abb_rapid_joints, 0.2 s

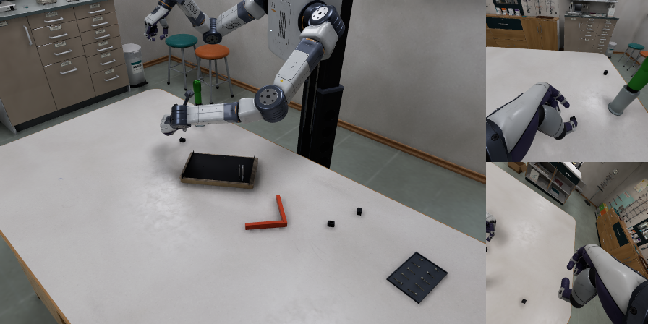R joints 41 41 -11 113 48 -102 17, 549 -300 340, 0 0 -100, 99 17 0, 9, tips 17 30 106, 18 65 108, 6 44 74, -10 40 66, -21 39 59. L joints 52 23 -68 62 106 -51 -20, 565 3 79, -45 -43 -79, -69 72 0, 16, tips 16 -25 124, 15 -69 125, 6 -43 73, -10 -41 63, -22 -40 56. Torso joints 750. Base. Camera 840 1300 856, -32 -74 -59, -92 39 0
T_ROB_R: MoveAbsJ [40.7,40.9,-10.5,113.4,48.1,-102.5,16.9], vmax, fine, tool0;
T_ROB_R: g_MoveTo 9.3;
T_ROB_R: Set_thumb [17.1,29.9,106.3];
T_ROB_R: Set_index [17.5,64.6,107.8];
T_ROB_R: Set_middle [6.2,43.7,73.8];
T_ROB_R: Set_ring [-9.7,40.1,65.6];
T_ROB_R: Set_little [-21.0,39.2,59.3];
T_ROB_L: MoveAbsJ [51.9,22.8,-68.3,62.1,106.4,-51.5,-20.0], vmax, fine, tool0;
T_ROB_L: g_MoveTo 16.0;
T_ROB_L: Set_thumb [15.6,-25.2,124.0];
T_ROB_L: Set_index [15.4,-69.4,125.1];
T_ROB_L: Set_middle [6.1,-43.0,72.6];
T_ROB_L: Set_ring [-9.8,-40.6,63.3];
T_ROB_L: Set_little [-21.6,-40.1,56.2];
Set_torso [750.1];
Set_base [0.0,0.0,0.0];

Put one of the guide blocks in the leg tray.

T_ROB_R: MoveAbsJ [40.7,40.9,-10.6,113.4,48.0,-102.5,16.9], vmax, fine, tool0;
T_ROB_R: g_MoveTo 9.5;
T_ROB_R: Set_thumb [17.0,29.9,106.3];
T_ROB_R: Set_index [17.8,65.0,107.6];
T_ROB_R: Set_middle [6.2,43.9,74.1];
T_ROB_R: Set_ring [-9.8,40.8,65.3];
T_ROB_R: Set_little [-21.2,38.6,59.3];
T_ROB_L: MoveAbsJ [52.5,27.3,-66.9,65.1,110.5,-59.4,-31.9], vmax, fine, tool0;
T_ROB_L: g_MoveTo 19.8;
T_ROB_L: Set_thumb [15.1,-22.2,124.0];
T_ROB_L: Set_index [15.4,-71.2,125.1];
T_ROB_L: Set_middle [5.8,-43.2,73.2];
T_ROB_L: Set_ring [-9.8,-40.6,65.1];
T_ROB_L: Set_little [-20.8,-39.1,58.9];
Set_base [-0.1,0.1,0.0];
